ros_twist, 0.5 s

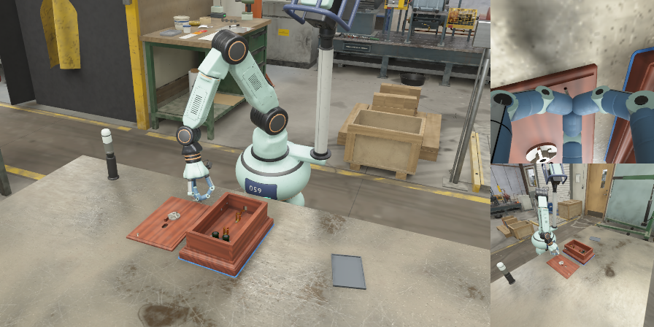R 318 -130 32, 20 28 -94, 55 76 34, 0, tips 0 -8 133, 7 4 132, -7 4 132. Base. Camera 1558 566 907, -82 -34 -45, -39 92 2

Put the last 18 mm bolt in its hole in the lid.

twist: {linear: {x: 0.000, y: 0.000, z: -0.008}, angular: {x: 0.00, y: 0.00, z: 0.00}}
gripper: {position: 0.000}
thumb: {thumb_x: 0.000, thumb_y: 0.000, thumb_z: 0.000}
index: {index_x: 0.000, index_y: 0.000, index_z: 0.000}
middle: {middle_x: 0.000, middle_y: 0.000, middle_z: 0.000}
cmd_vel: {linear: {x: 0.000, y: 0.000}, angular: {z: 0.000}}
